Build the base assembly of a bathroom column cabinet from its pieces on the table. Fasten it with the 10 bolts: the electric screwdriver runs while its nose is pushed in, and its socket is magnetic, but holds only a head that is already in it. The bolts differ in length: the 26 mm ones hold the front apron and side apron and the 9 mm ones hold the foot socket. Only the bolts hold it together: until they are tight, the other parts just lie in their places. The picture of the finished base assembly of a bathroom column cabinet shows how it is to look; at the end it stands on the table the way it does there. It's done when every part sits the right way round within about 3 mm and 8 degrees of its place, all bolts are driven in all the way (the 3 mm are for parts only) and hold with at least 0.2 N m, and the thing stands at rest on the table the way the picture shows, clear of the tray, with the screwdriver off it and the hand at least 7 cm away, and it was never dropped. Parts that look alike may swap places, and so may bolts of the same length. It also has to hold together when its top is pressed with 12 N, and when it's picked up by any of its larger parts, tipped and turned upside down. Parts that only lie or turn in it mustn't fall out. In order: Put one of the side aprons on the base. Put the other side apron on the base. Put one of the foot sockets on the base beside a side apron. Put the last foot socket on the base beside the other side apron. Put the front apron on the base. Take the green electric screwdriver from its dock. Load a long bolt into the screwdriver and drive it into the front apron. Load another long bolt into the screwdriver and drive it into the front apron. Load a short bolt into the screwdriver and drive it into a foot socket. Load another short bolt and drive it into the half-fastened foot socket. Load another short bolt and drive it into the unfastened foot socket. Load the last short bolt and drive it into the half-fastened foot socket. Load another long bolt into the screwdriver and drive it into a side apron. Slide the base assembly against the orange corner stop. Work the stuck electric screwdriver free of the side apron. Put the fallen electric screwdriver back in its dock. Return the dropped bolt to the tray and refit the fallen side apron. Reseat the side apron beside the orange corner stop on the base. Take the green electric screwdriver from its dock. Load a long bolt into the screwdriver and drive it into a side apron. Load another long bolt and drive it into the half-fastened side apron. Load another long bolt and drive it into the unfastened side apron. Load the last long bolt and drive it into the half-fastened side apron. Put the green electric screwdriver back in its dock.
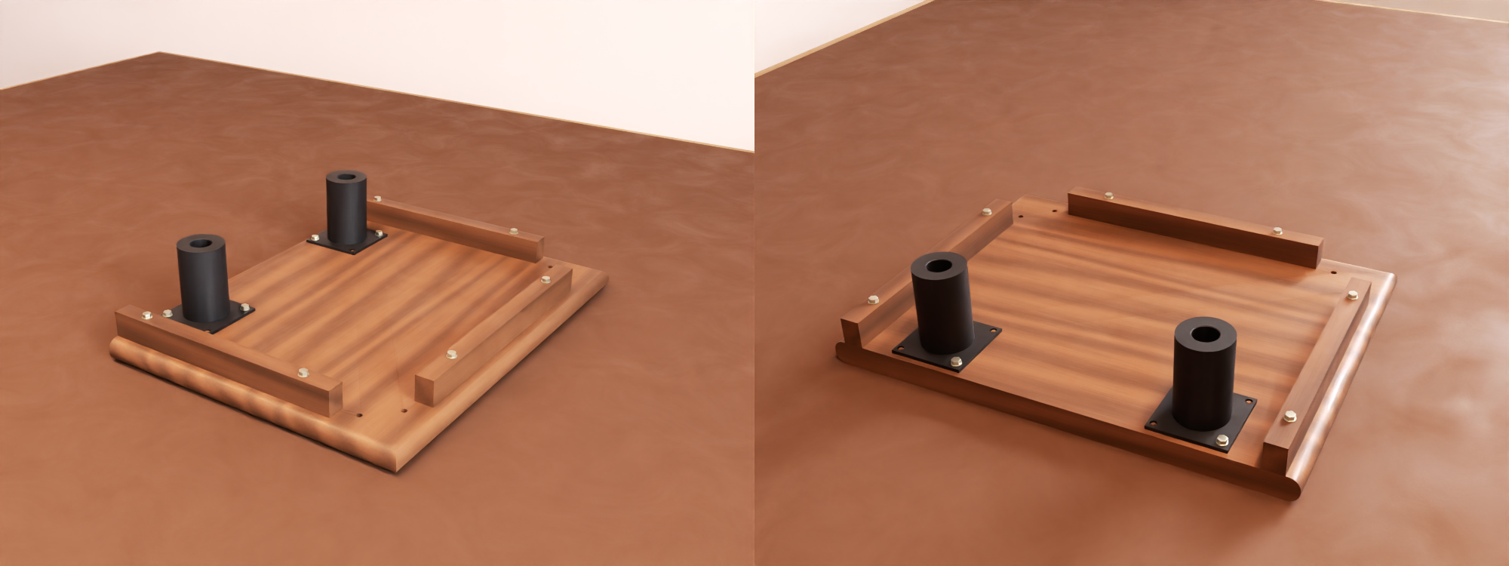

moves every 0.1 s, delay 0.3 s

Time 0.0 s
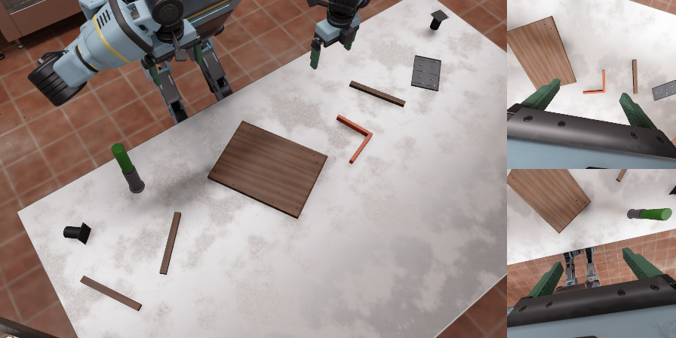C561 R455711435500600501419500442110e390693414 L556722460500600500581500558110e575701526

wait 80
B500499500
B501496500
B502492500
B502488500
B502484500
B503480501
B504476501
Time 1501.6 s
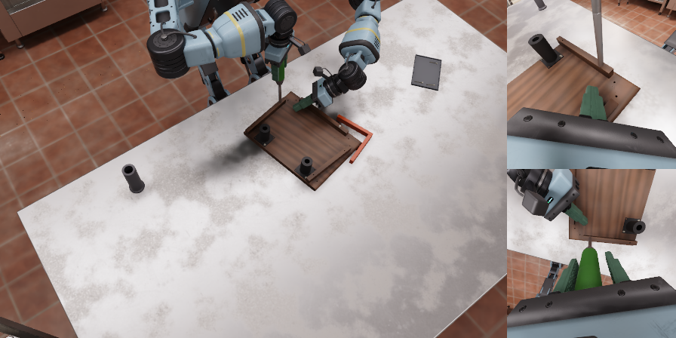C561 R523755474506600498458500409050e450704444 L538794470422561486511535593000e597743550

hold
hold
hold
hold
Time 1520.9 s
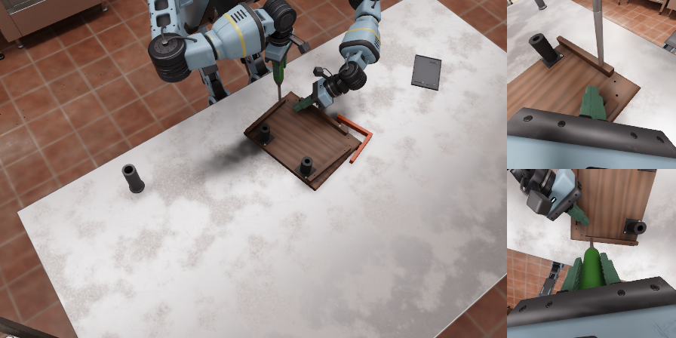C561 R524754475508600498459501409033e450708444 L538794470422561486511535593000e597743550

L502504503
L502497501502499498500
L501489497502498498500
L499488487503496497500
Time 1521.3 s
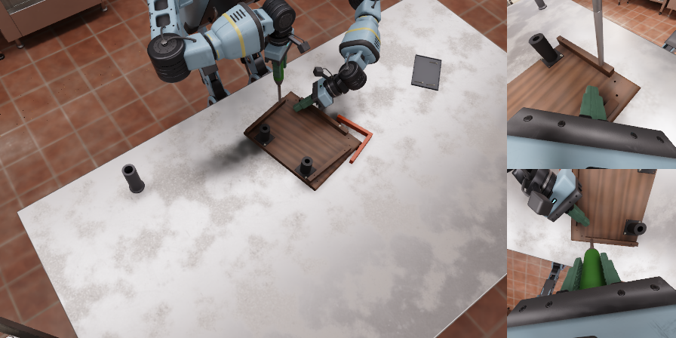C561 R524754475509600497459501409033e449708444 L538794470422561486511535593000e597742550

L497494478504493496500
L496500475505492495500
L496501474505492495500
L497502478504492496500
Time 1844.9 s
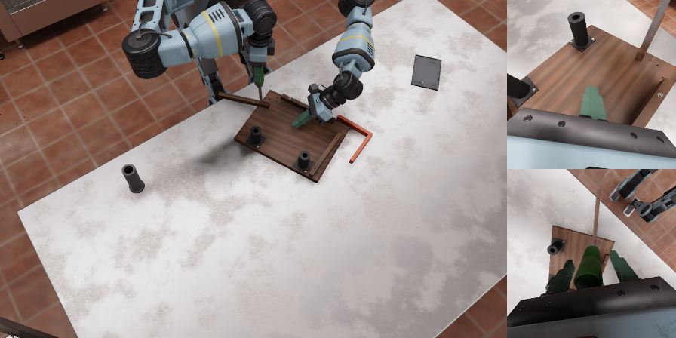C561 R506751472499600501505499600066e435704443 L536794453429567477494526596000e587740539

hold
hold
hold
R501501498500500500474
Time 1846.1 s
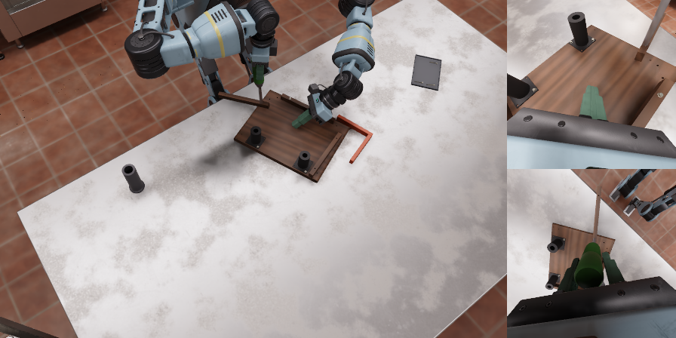C561 R508751471499600501502499600040e437704443 L536794453429567477494526596000e587740539

R503501496500482501500 Le493502499
R503501496500482501500e502500500
R503501497500482500500
R502503499500482500500
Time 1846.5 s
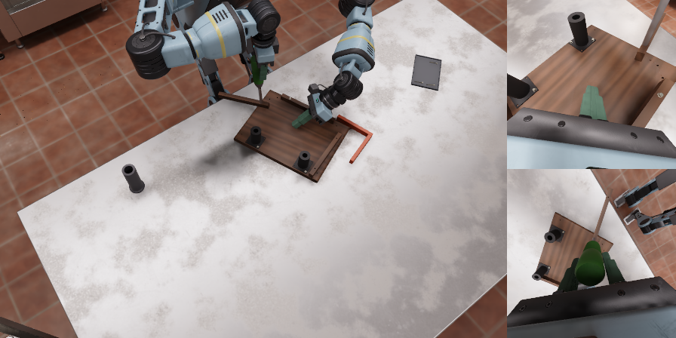C561 R509751471499600501475499597040e438703443 L536794453429567477494527596000e587740539

R504500498500482500500
R504501498501482500500
R503501498501482500500
R503502498500482500500
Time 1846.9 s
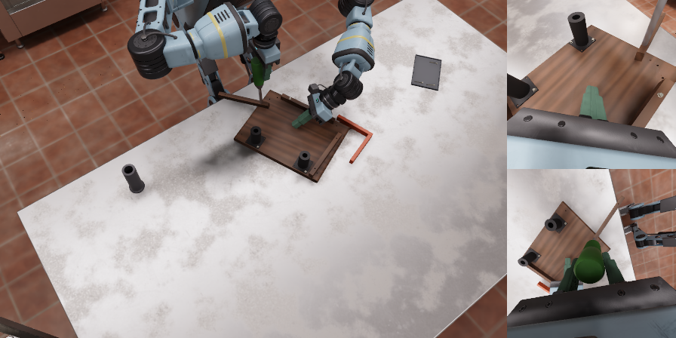C561 R510751470499600500449499586040e439704443 L536794453429567477494526596000e587740539

R503502498500482500500
R502501498500482500500
R502500498500482500500
R503500498500482500500
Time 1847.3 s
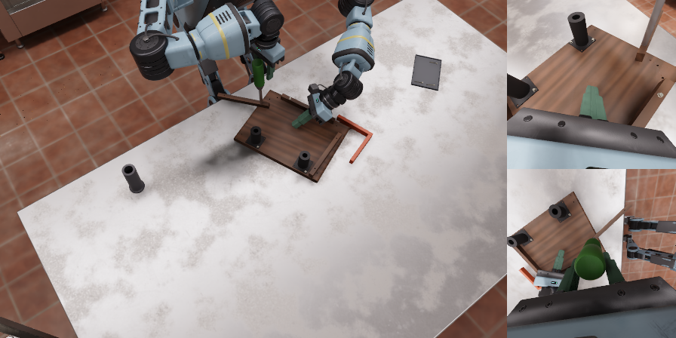C561 R511751470499600501427499569040e440705443 L536794453429567477494526596000e587740539

R503500498500483500500e502497500
R503501498500483500500 Le495504499
R503501498500482500500
R503501498500482500500
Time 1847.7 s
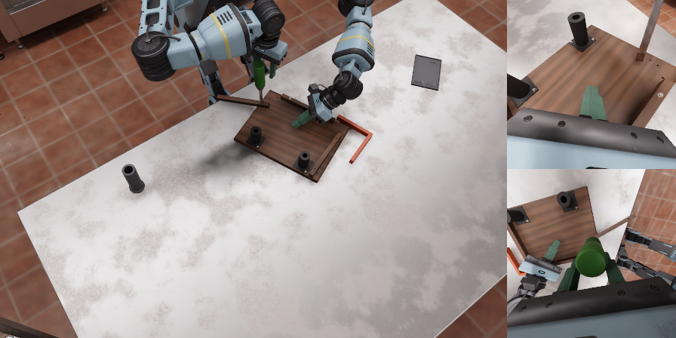C561 R512751471499600501411499546040e441705443 L536794453429567477494527596000e587740539

R502502500500482500500
R503502500500482500500
R503502500500481500500
R503502499500482500500
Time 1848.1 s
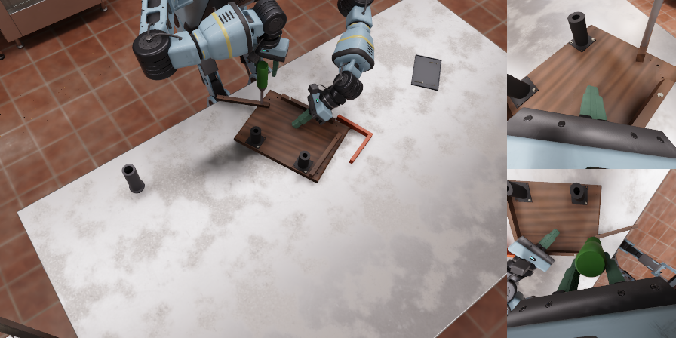C561 R513751471499600501402499520040e442705443 L536794453429567477494527596000e586740539

R503502499500482500500
R504502498500482499500
R504502499500482499500
R503501500500482500500
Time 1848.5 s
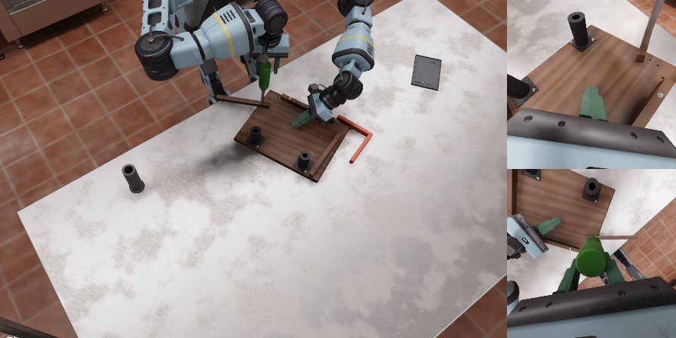C561 R513751472499600501400499492041e443706443 L536794453429567477494527596000e586740539

R502501500500482500500
R502502500500482499500
R502502501500482499500
R502502501500482500500
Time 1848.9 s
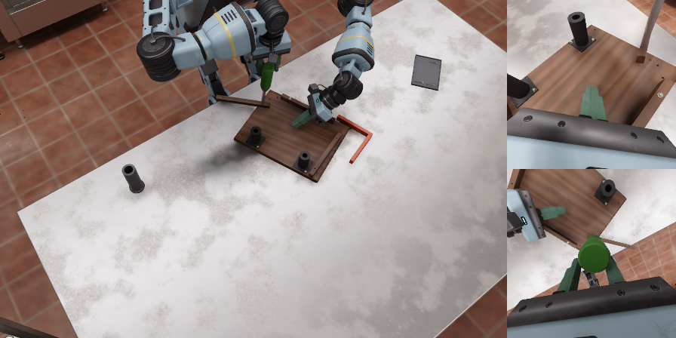C561 R514751473499600501406499465040e444707443 L536794453429567477494527596000e586740539

R501501501500482500500
R501501501500482500500
R500501501500482500500
R500501501501482500500e500498500
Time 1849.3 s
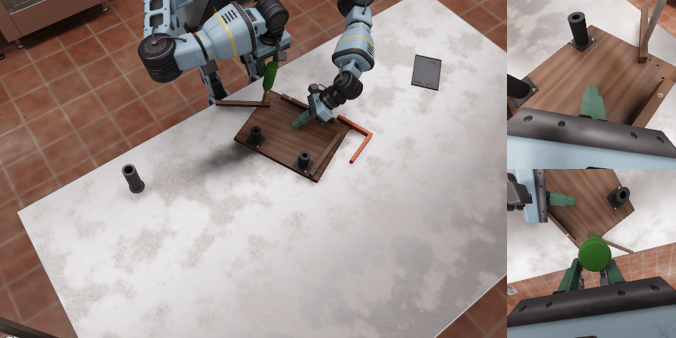C561 R514751474500600500420500440040e444708443 L536794453429567477494526596000e586740539

R500501500501482501500
R504500498500482499500
R504502498500482500500
R499501495500483500500
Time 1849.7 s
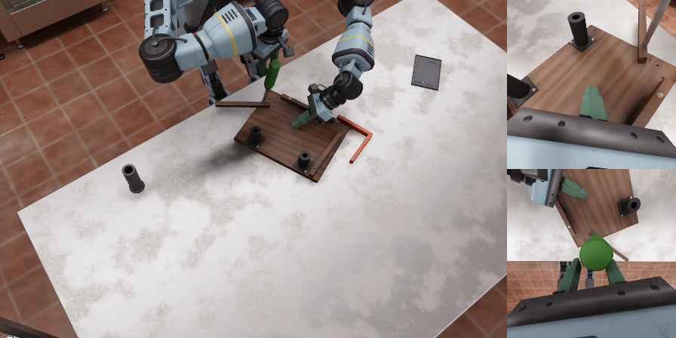C561 R513751476499600501439500421040e444707443 L536794453429567477494527596000e587740539

R497501495501483500500
R497501496501482500500
R498501496501482500500
R497501496501482499500
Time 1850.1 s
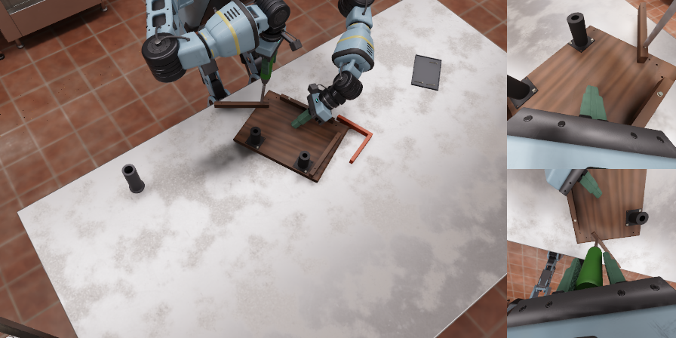C561 R515751477499600500464500407042e446708444 L536794453429566477494527596000e586740539

R496500497501483499500
R497500496501485500500
R499500495501492500500
R500501496501498499500
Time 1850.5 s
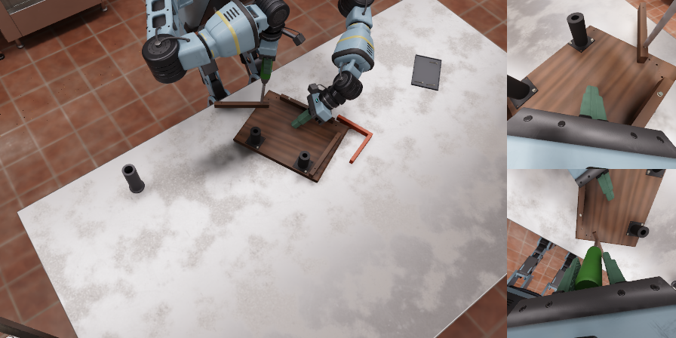C561 R514751477499600500492500400041e446709444 L536794453429566477494527596000e586740539

hold
hold
hold
hold
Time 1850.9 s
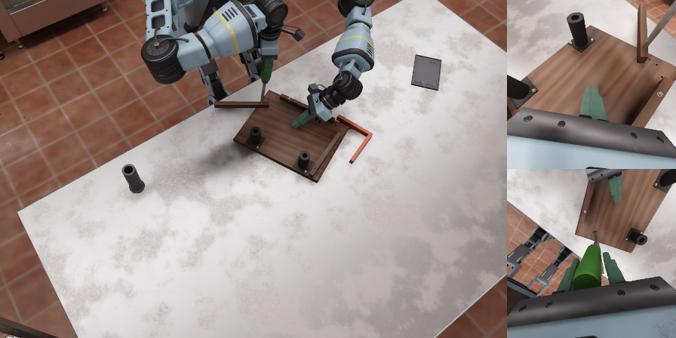C561 R513751478499600500503500400041e445709443 L536794453429567477494527596000e586740539

R501501498
Re499496500
hold
hold
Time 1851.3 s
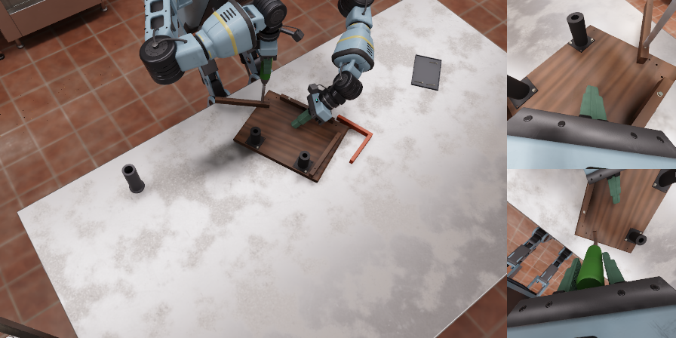C561 R513751477500600500503500400040e445709443 L536794453429567478494526596000e587740539

hold
hold
hold
hold
